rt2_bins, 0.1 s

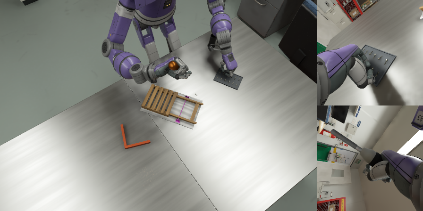R 535 -234 366, 97 25 8, -25 83 49, 0, tips 35 62 104, 20 36 70, 5 35 69, -9 32 64. L 457 128 4, 0 -4 -100, -100 -1 0, 3, tips 18 -34 106, 18 -60 108, 6 -43 74, -10 -40 66. Base. Camera 899 -590 1100, -39 22 -89, 55 84 -3

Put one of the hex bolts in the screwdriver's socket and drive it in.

0 128 128 128 128 128 128 255 128 128 128 128 128 128 128 128 128 128 128 128 128 128 125 128 128 128 248 128 128 128 128 128 128 128 128 128 128 128 128 128 128 128
